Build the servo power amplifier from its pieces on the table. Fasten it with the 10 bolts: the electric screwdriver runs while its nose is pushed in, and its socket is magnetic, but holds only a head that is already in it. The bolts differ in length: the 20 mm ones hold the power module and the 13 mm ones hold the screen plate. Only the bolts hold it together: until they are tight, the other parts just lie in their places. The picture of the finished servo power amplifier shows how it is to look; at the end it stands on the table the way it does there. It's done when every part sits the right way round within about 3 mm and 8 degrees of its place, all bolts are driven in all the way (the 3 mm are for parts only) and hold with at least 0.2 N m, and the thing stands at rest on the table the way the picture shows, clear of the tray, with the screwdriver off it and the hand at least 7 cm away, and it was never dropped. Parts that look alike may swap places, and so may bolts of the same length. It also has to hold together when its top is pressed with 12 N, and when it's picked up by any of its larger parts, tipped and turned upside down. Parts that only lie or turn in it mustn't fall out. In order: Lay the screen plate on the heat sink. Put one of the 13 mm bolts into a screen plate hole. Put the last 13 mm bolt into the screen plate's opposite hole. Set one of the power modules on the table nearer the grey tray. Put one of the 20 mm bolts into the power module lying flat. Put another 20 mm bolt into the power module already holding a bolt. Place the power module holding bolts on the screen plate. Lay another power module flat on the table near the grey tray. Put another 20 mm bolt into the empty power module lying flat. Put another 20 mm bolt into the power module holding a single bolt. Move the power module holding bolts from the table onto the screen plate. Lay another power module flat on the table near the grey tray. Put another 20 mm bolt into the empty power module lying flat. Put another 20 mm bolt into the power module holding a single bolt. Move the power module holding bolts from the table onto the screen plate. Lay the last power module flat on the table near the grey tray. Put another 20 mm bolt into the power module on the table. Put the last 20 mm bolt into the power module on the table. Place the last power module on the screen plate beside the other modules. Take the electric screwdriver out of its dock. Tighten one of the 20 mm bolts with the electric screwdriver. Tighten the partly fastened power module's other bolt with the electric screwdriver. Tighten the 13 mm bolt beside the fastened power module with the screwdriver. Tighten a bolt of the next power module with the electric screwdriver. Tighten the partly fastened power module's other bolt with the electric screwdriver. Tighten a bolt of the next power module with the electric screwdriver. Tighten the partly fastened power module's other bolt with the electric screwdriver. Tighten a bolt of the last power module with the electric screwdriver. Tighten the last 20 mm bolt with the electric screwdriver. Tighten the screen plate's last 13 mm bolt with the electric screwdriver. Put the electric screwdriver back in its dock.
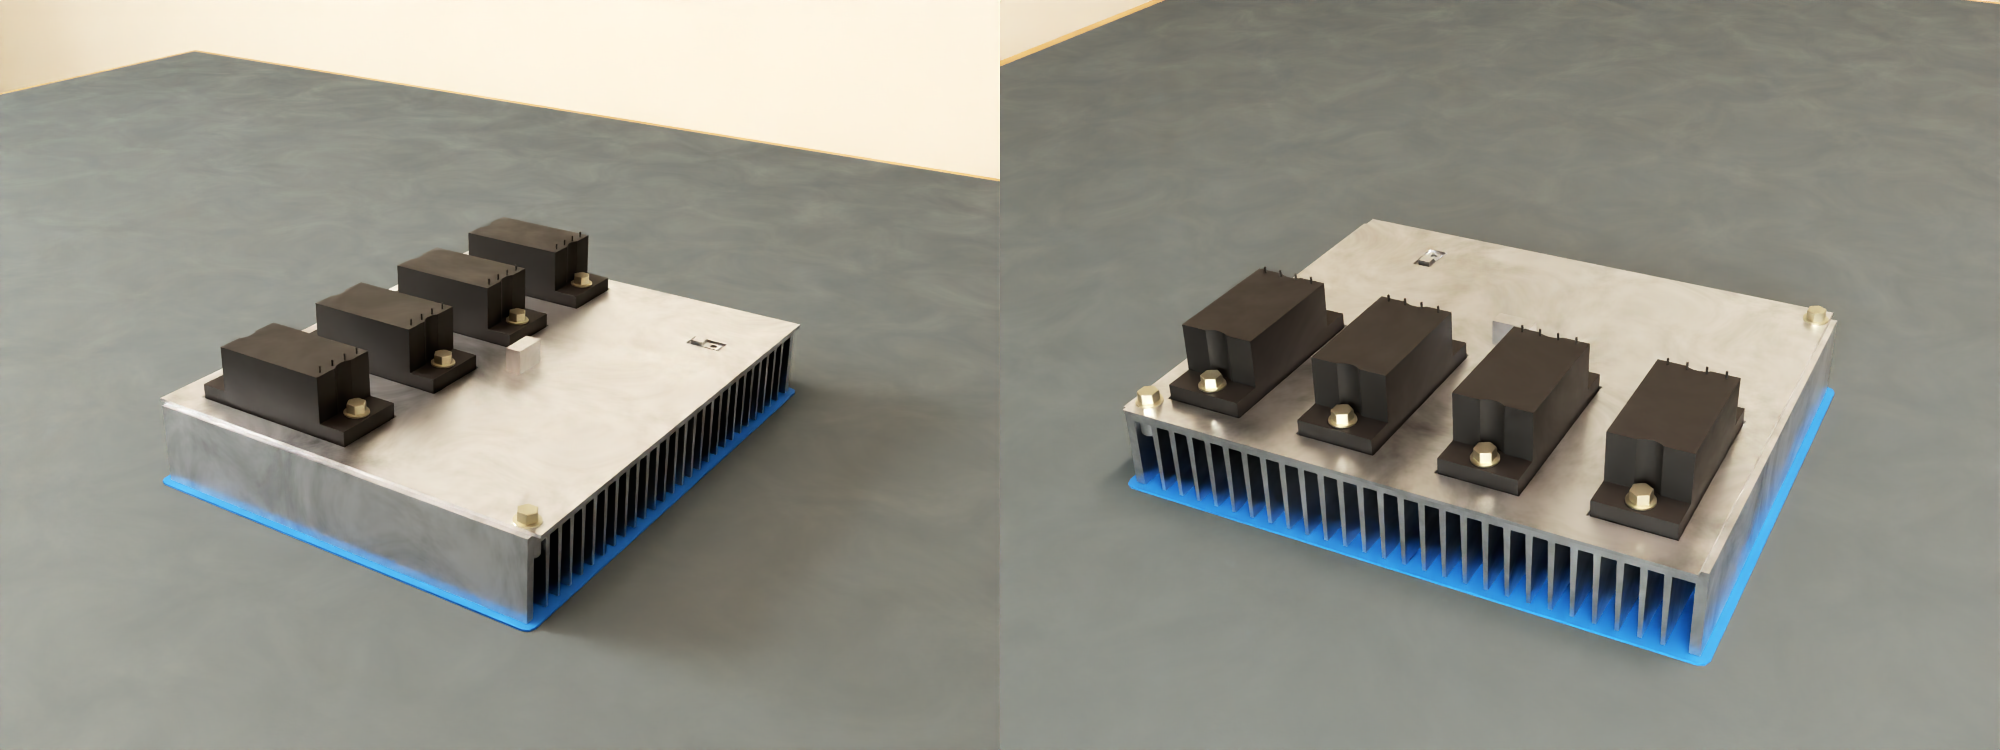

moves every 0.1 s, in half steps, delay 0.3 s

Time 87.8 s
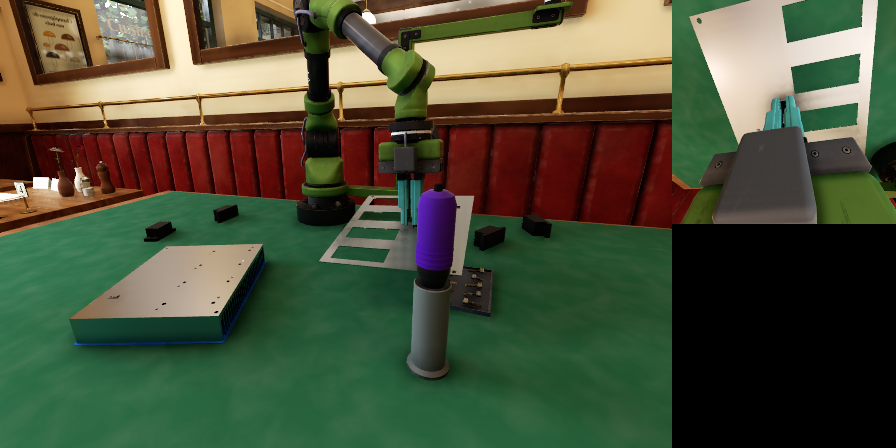C519 R526547385501600490411505546007e488450447

R427496512506562502500
R429498510506562502500
R431500506506562504500
R434500503506562504500
R436500501506562504500
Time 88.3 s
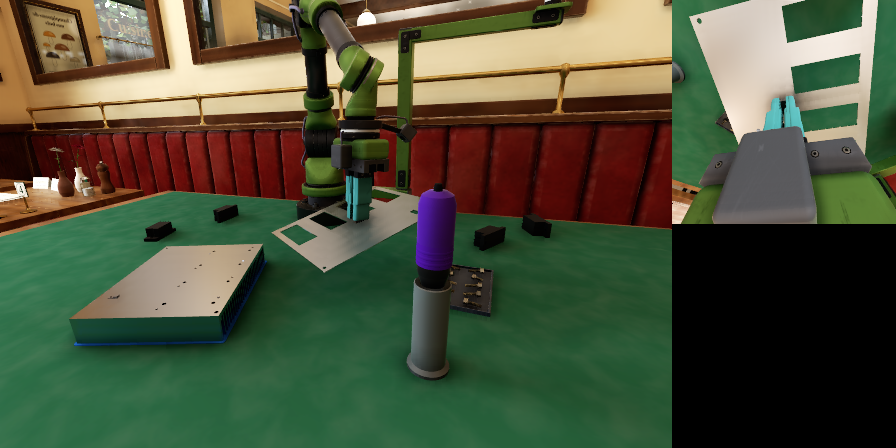C519 R504545389496600497453500588007e486447454

R436500499506562504500
R434500495505562506500
R433500490505562506500e480510480
R433502488505562506500
R429502484503562506500
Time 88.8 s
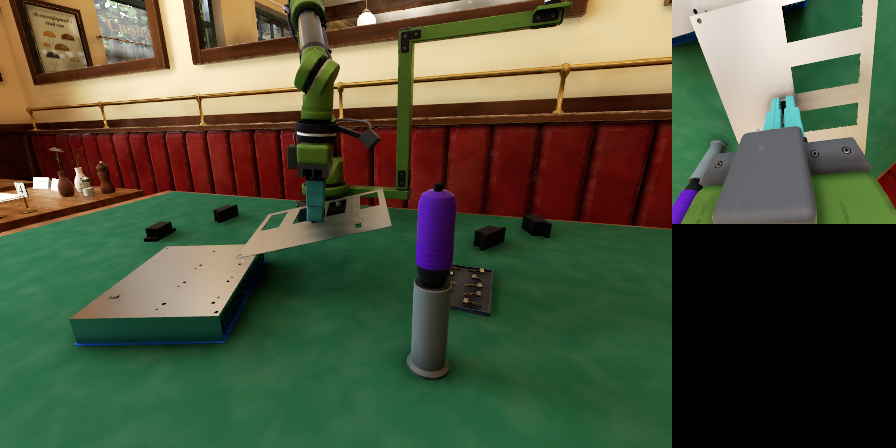C519 R486546390493600507511494599007e483448452

R425504480503560508500
R421506480505560508500
R417506479507562509500
R414508477505562508500
R412510473505560508500
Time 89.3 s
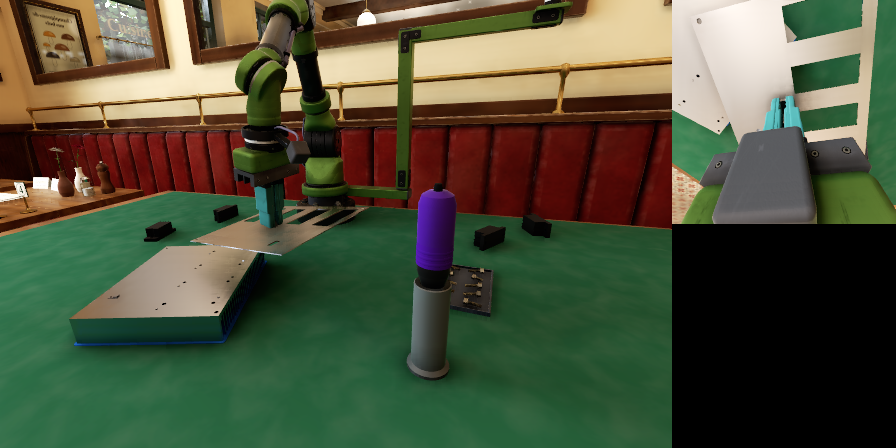C519 R467546386493599515566493575007e478452445

R410512473505558508500
R412516475505552510500
R427522480505542508500
R447528486503530506500
R471528492502518504500
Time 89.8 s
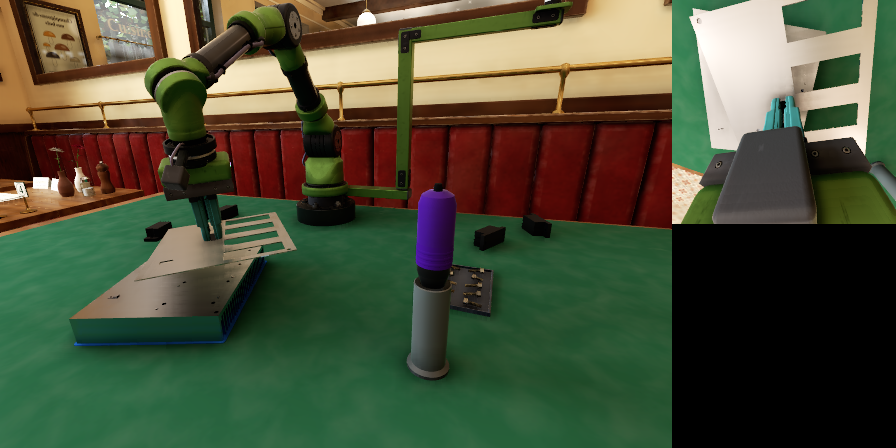C519 R443549380498597524597496526007e470462432

R486524497
R496516500500502500500
R500510500
hold
R500500500
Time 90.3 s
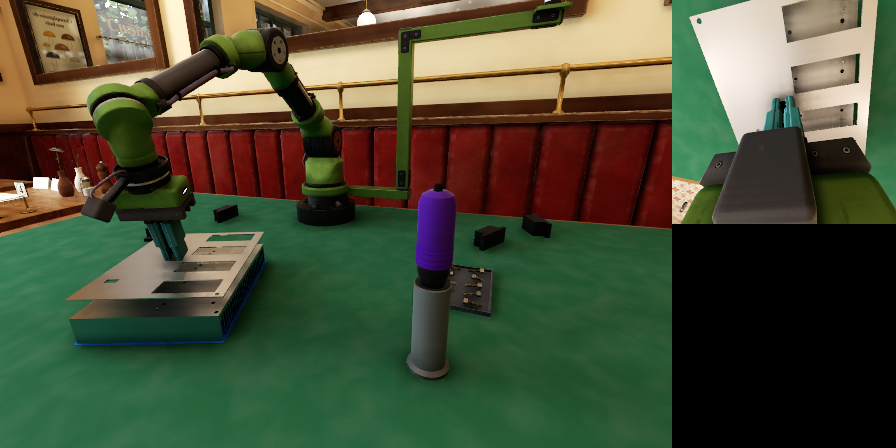C519 R430556376499596528600501500007e464473425

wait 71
R500502500
R500506498
R500510498500502502500
R500510500
R500508502
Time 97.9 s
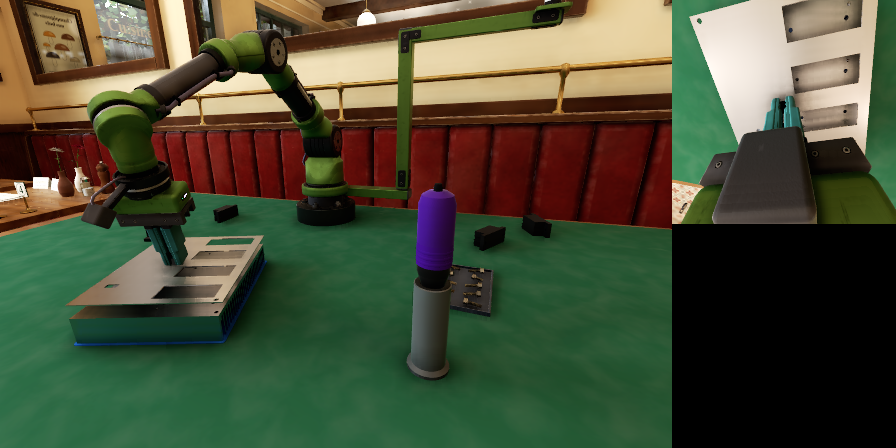C519 R430557376500596528600500500007e464473424

R500506502
hold
hold
hold
hold
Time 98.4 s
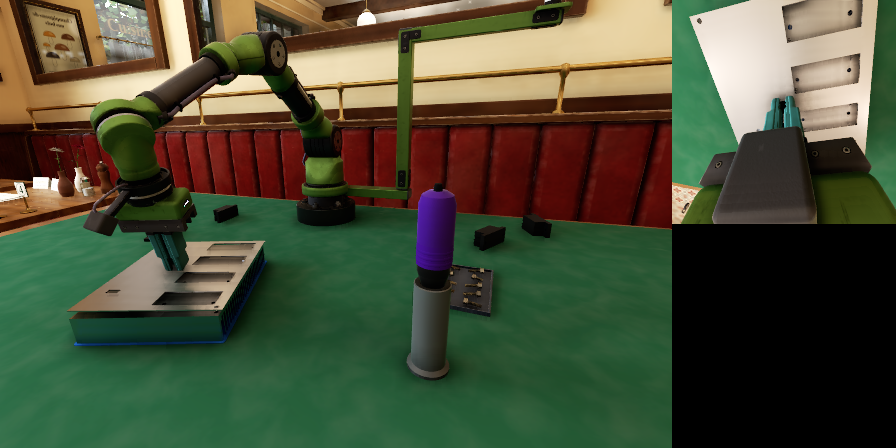C519 R430560376499596528600501499007e464474424

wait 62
R498500498
R498502498500498500500
hold
R500504500
R500504500
R500504500
R500504500
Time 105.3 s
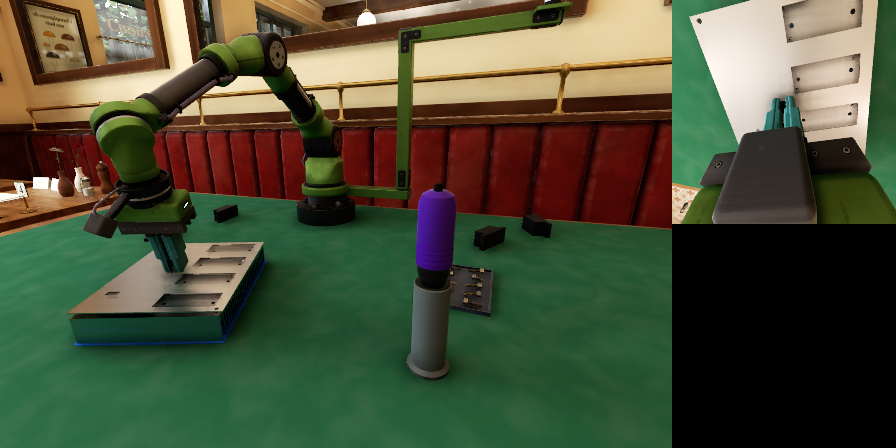C519 R430560376499596528600501500007e464474424

hold
R500502500
hold
hold
hold
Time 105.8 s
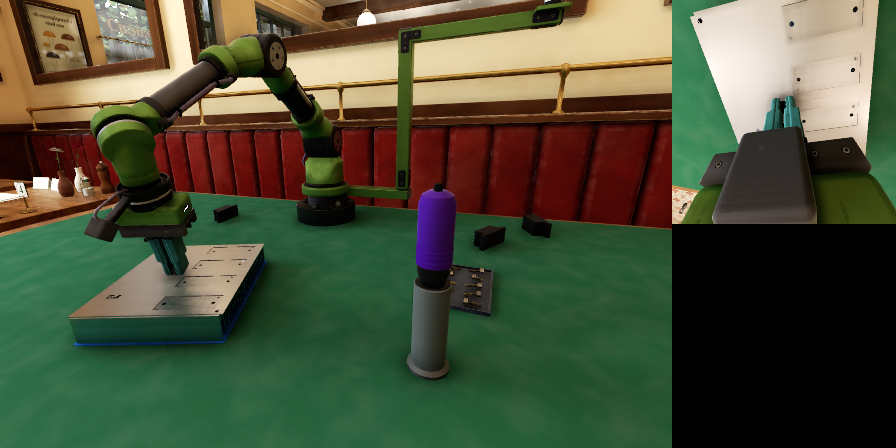C519 R430561376499596528600501500007e464475423

hold
hold
hold
hold
hold
hold
hold
hold
hold
hold
hold
hold
hold
hold
hold
hold
hold
hold
hold
hold
hold
hold
R498500502500502500500
hold
hold
R500500500
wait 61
R500502500500500500523
hold
hold
hold
hold
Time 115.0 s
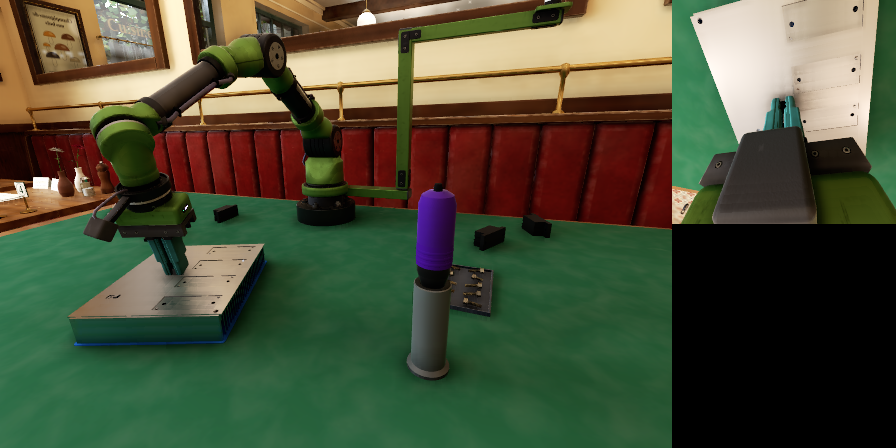C519 R430561376499596528600501499007e463475423

hold
R500498500
R500494500
R500486500
R500476500
R506468498500498500500
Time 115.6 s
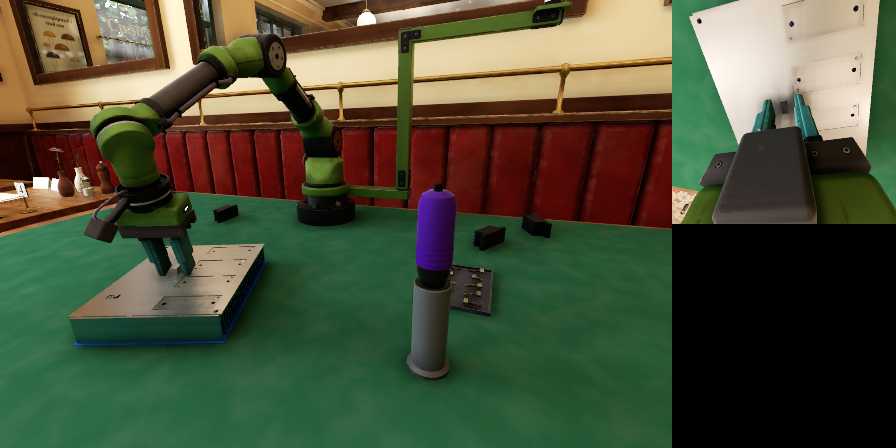C519 R430562376499596528600501499030e463475423

R518464499498496500500
R536464499494490500530e514464525
R560468499490484497500
R580474501488478495500
R596480502484474495500
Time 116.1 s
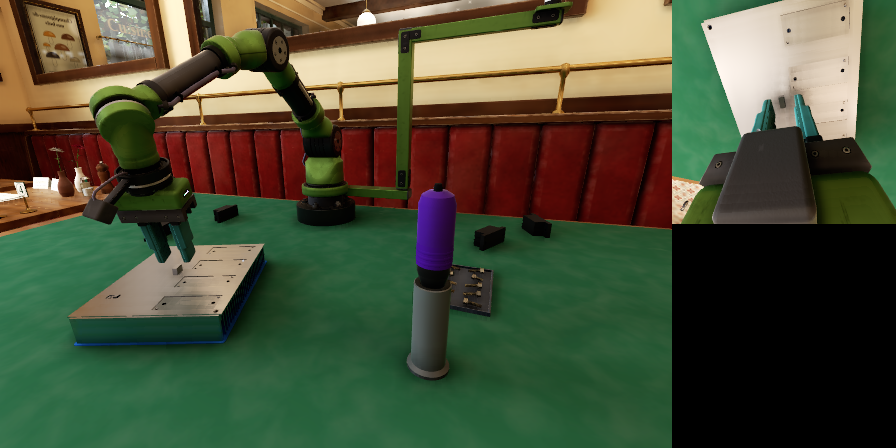C519 R431555376499596527600501501030e465471425

R604486502483472493500
R606492505483470493500
R606496505481468490500
R608498503481466490500
R608500503481466490500
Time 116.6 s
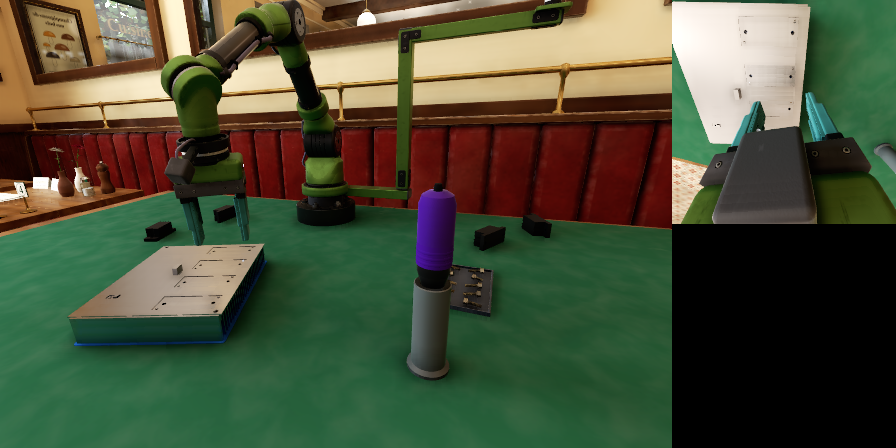C519 R454548376499599514598498522060e474458436

R610502505481466488500
R610504507481464486500
R610506509483464487500
R608510509483464485500
R610512509483464485500
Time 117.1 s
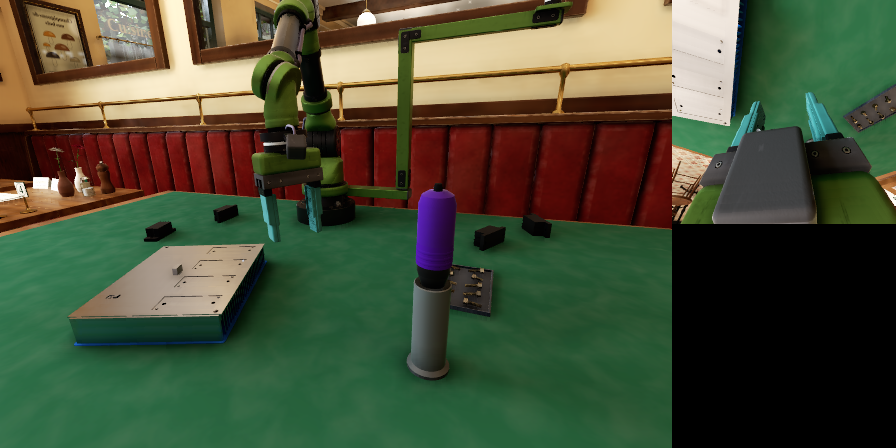C519 R483548378506600496585497552060e481450447

R609518511483464485500
R609522511483466483500e497508484
R602522508485470483500
R590520507489474485500
R570518506491478489500
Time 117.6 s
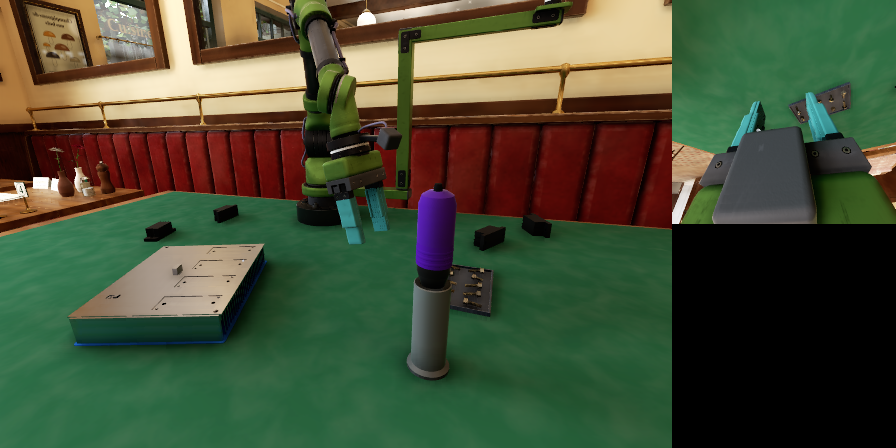C519 R514551380523596485562498579060e485449449

R544512504495486494500
R522508502498494496500
R508504501498498498500
hold
R500498500
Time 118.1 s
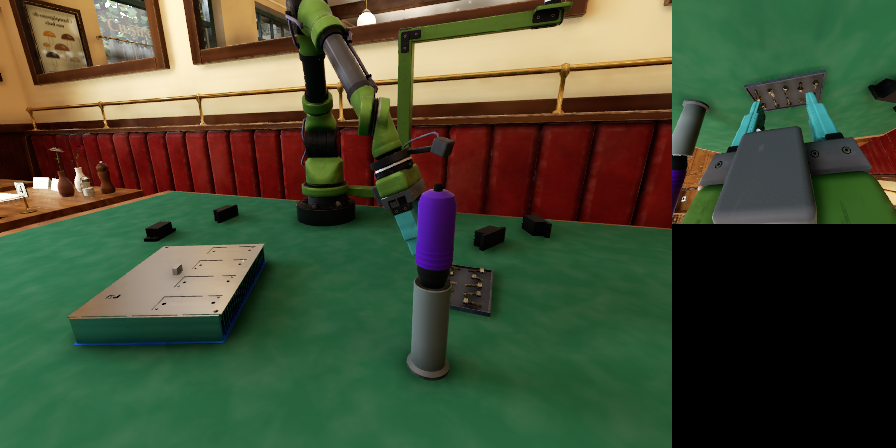C519 R535556382537591483542500591060e485452443

hold
hold
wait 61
R502500500500500498464
R508500499497502494500
R518500497493504489500
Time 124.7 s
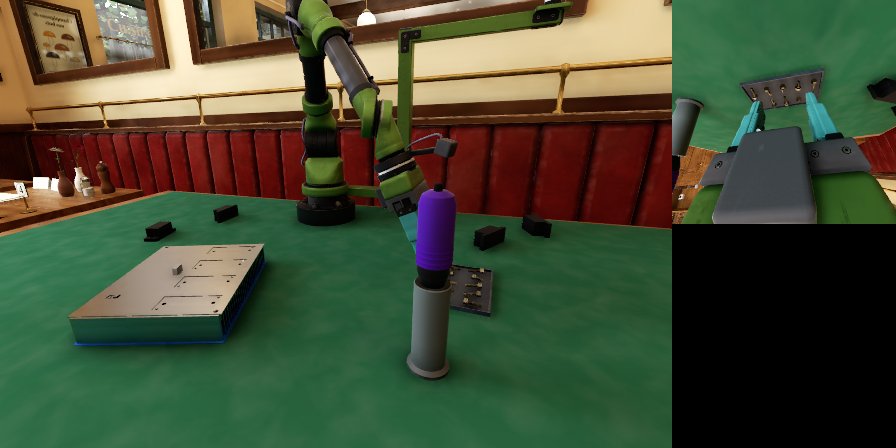C519 R536557382538591482541501591060e485453443

R533502495486506481500
R547508494480510470500
R559518493479512462500
R561520493477512460500
R555516492479510462500
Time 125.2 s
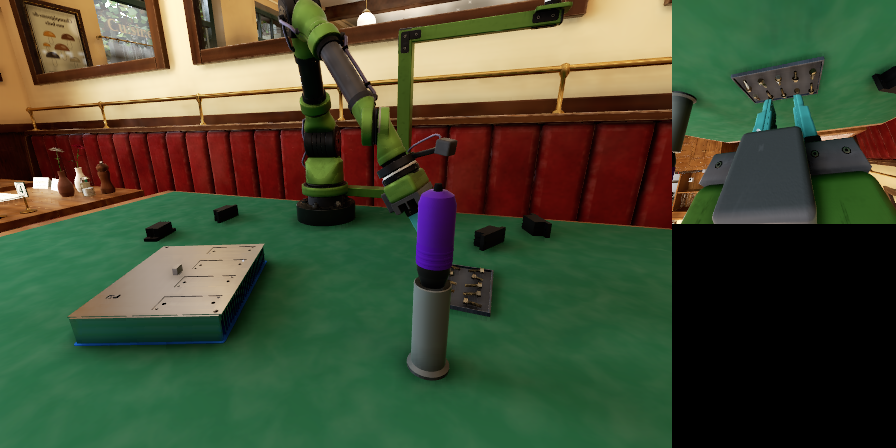C519 R542557381548584474545503589024e481454441

R545512494485508467500e427614440
R530510496492504477500
R516506499495502488500
R506504498
hold
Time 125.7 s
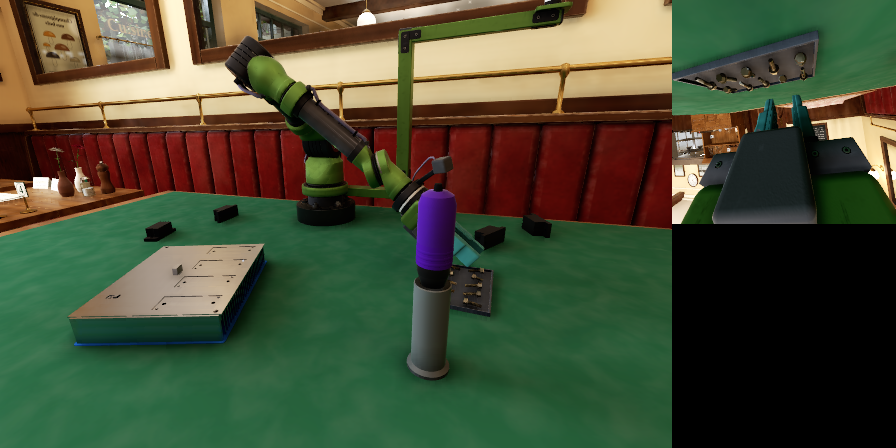C519 R556562380568559456554501584024e458478423

hold
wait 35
R500502500500500500495
R500506500500498500500
R500512502
R498520502500496500505
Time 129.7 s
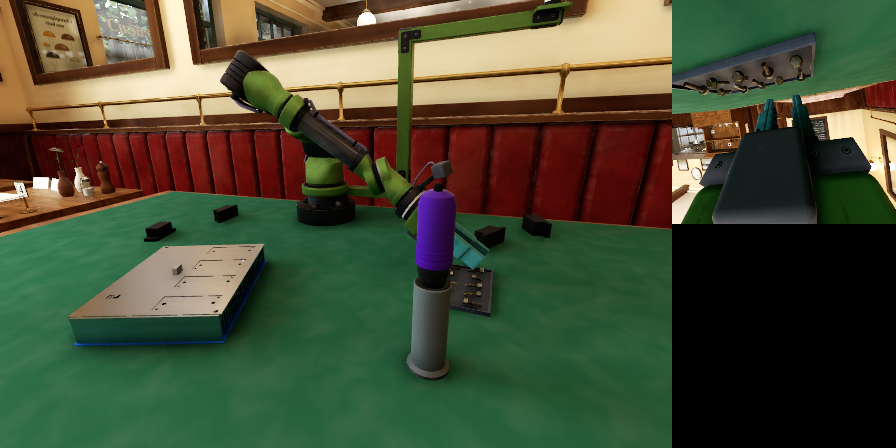C519 R557562380570556455554500584024e456485420

R500526502
R500522498500498500500
R500514498500498500500
R500508500
R500504500
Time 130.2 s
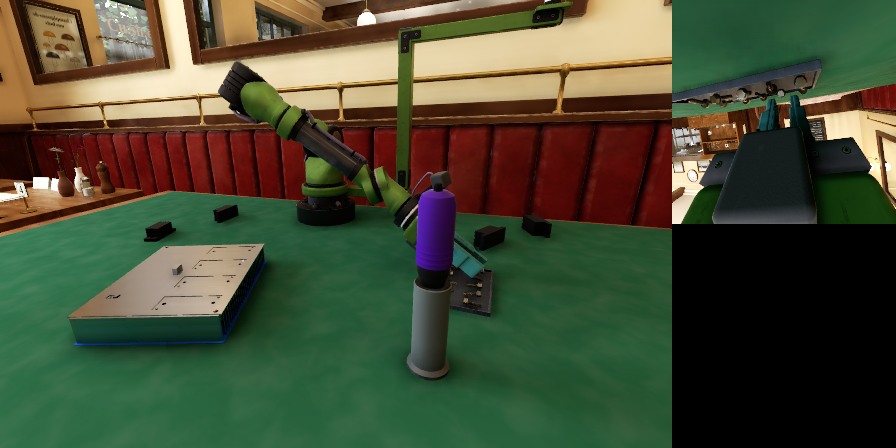C519 R557567380571556457552500585019e455489419

R500502500
R498502500500500500481
hold
R500500500
hold
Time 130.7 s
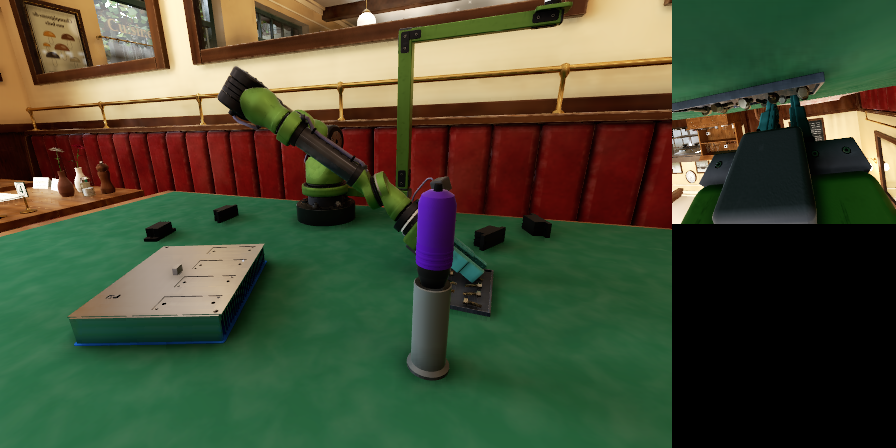C519 R557569380571556457551500586019e455491418

hold
hold
hold
hold
hold
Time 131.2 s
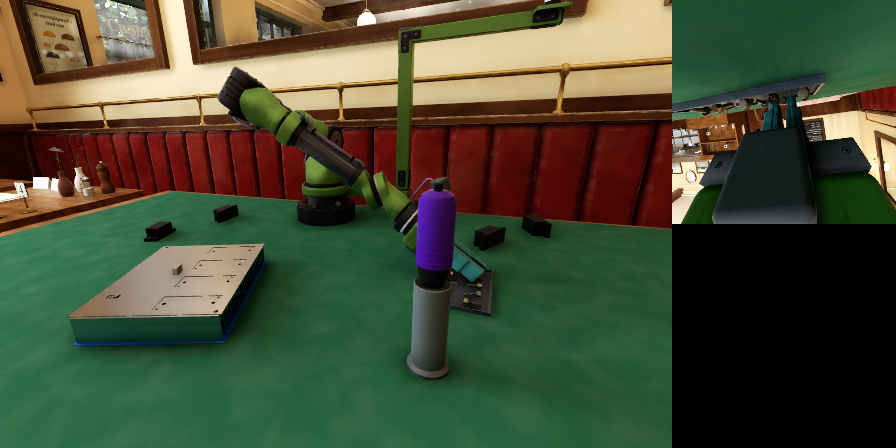C519 R557569380571556457551500586011e454492418

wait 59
R500496500
R500492500
R498484500500500502500
R494474498500500504500
R481466492497500510500
R461460485492500519500
R438462477489500533500
R416464469488498545500
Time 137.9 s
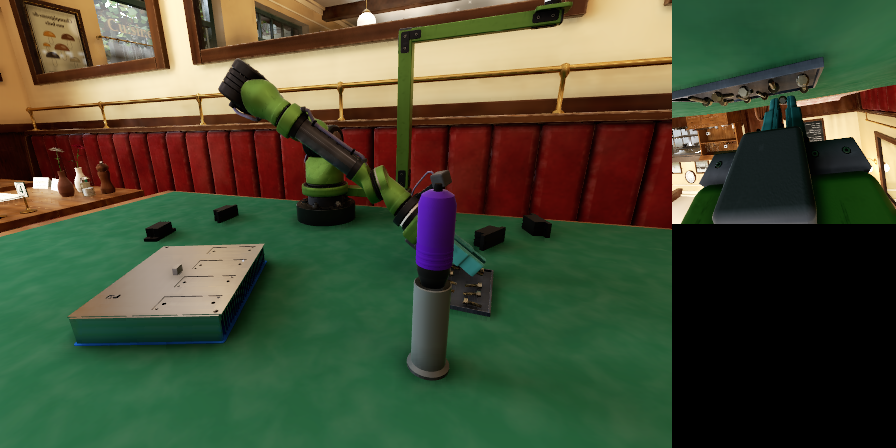C519 R557565379570557457551501586011e455487420

R403468462490496551500
R397474457494496554500
R395474457498494554500
R393474459502492554500e589464545
R391478459506490553500
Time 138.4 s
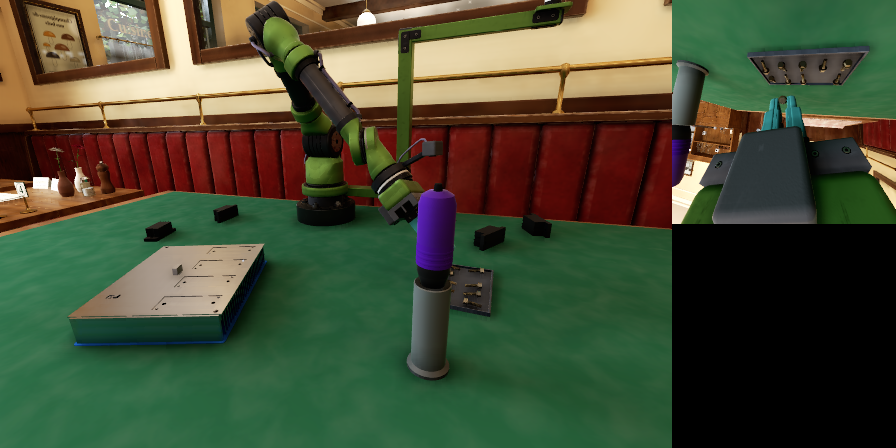C519 R538556373549573452545525585011e469459437

R389484459510490551500
R389490461516488549500
R391496463520488546500
R391498463523488542500
R390498465525486538500
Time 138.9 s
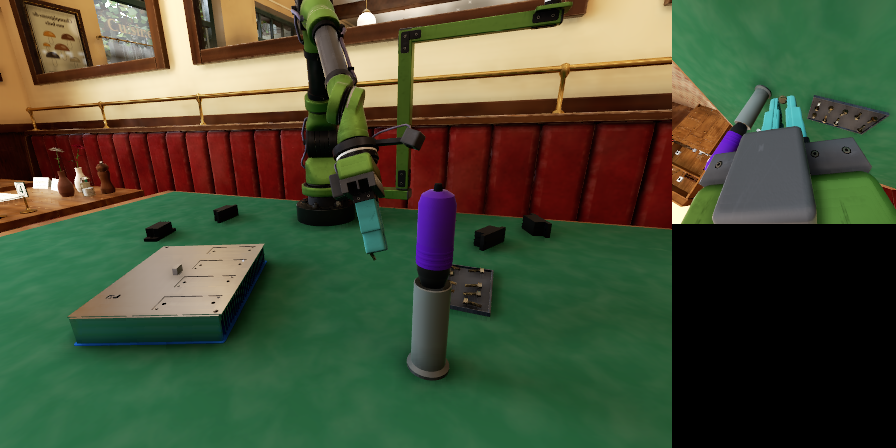C519 R509549361513589457522540589011e489450446

R390500467529486533500
R392502471530488529500
R402506476528490524500
R417510479525490518500
R441510485519492512500
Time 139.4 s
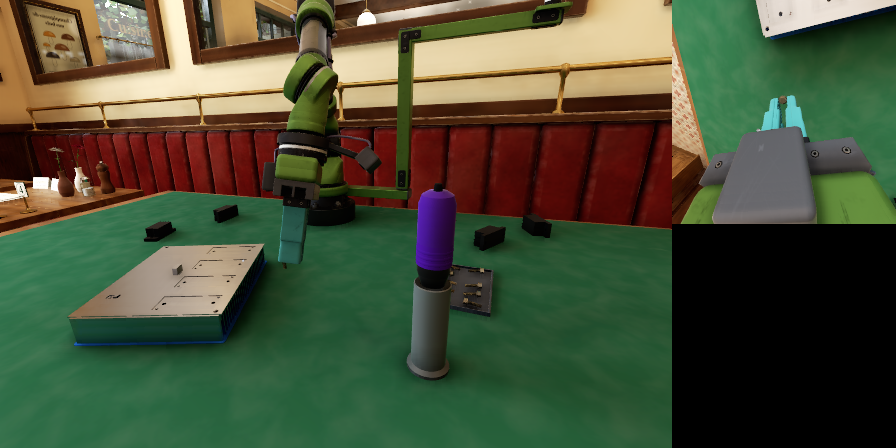C519 R479548351482596478497522598011e489459434

R465508491511496507500
R482504497
hold
hold
hold
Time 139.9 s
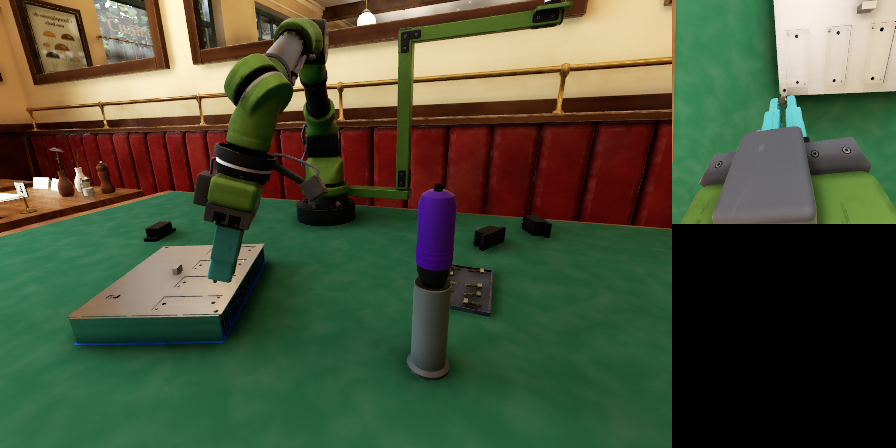C519 R459550346468595496488500599011e486471422

hold
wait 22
R500504500
R500510500
R500520500
R500530498
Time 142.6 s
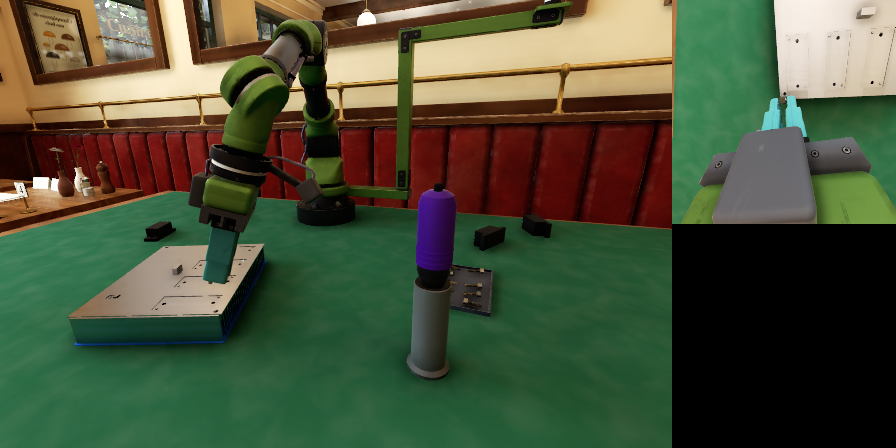C519 R459550346468595496488500599011e485471422

R500536498
R500534502
R500524502
R500516502
R500508500
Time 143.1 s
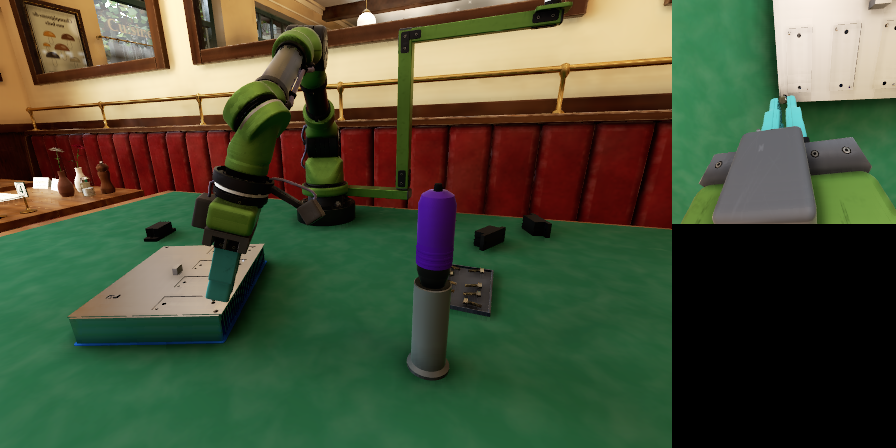C519 R459557346468595496488500599011e485473420

hold
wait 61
R500502500
hold
R500504500
R500506500
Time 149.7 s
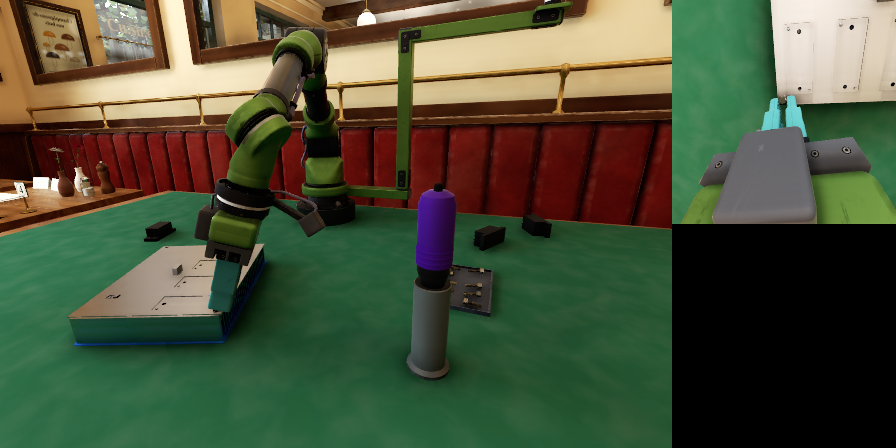C519 R459560346468595496488500599011e485474419

R500508500
R500506500
R500504500
hold
R500502500
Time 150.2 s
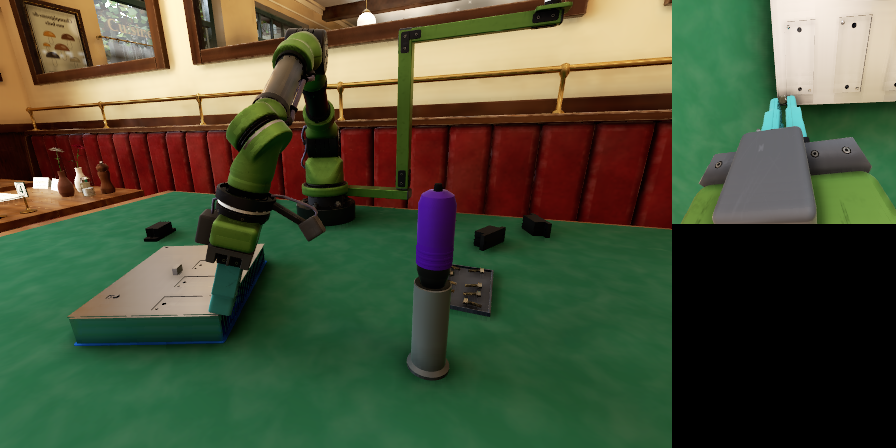C519 R459562346468595496488500599011e485475419

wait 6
R502500500
hold
hold
hold
hold
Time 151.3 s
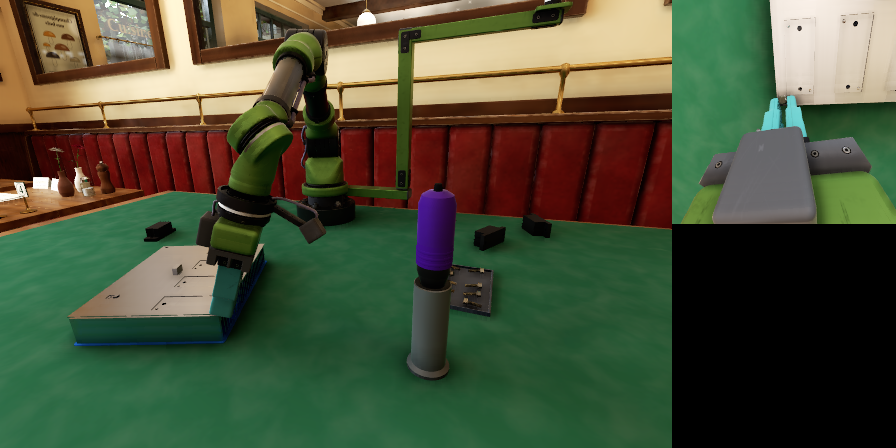C519 R459562346468595496488500599011e485475419

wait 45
R502498498500500500514
R502498498500500500508
hold
R500500500
hold
R498498500
R498492500
R500484500
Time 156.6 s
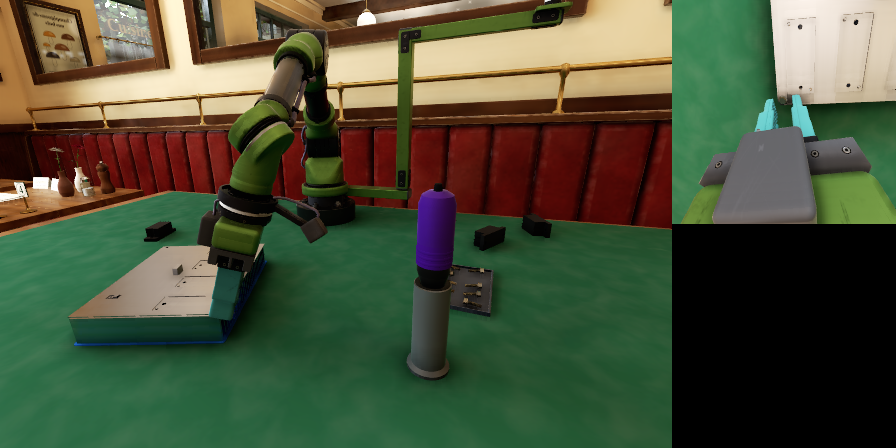C519 R459562346468595496488500599019e486475419

R502476502502498500500
R510468505504494500500
R519466508506488500500
R539470515514476499500
R558478523520464500505
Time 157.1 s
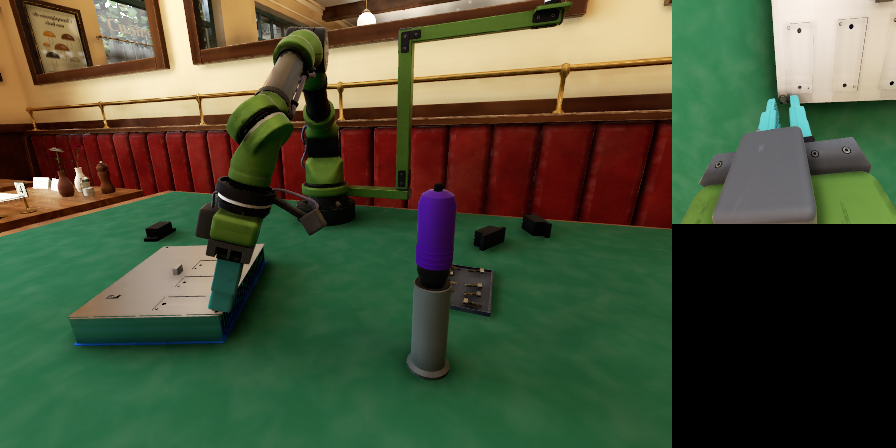C519 R459559346468595496487500599019e486474420

R574484528524454500500
R580488533530448498500
R581492535532446499500
R581496535530446496500
R579500537530446496500
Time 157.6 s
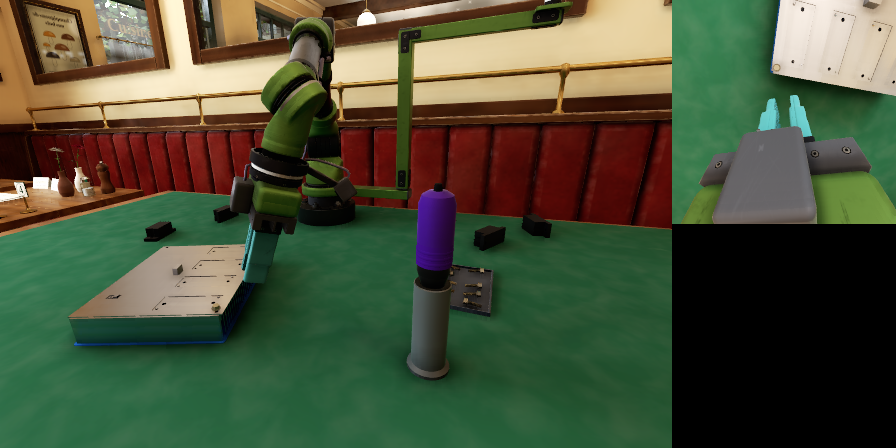C519 R472552351469595501461486591019e490469423

R575502536532446497500
R573506534532446497500
R571508534532446497500
R571508536532446497500
R569506534532446497500
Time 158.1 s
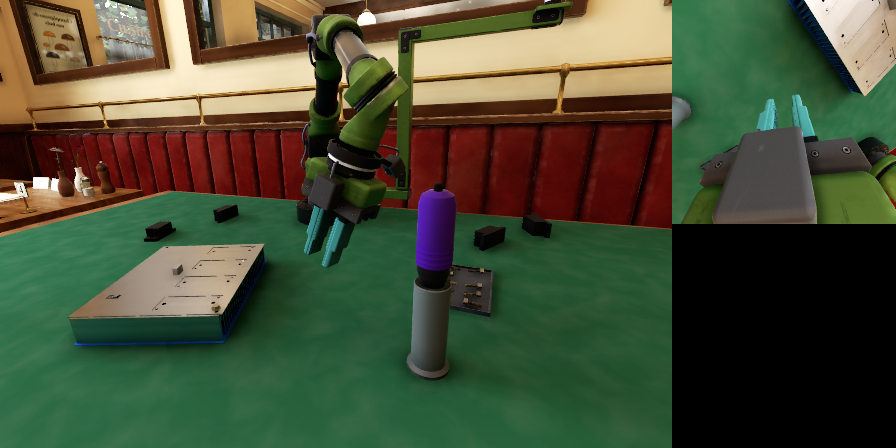C519 R493551361467594513422465553024e497469425

R568508532532448497500
R566512531535448495500
R564514531535448495500
R564514531535448495500
R566516531535448495500
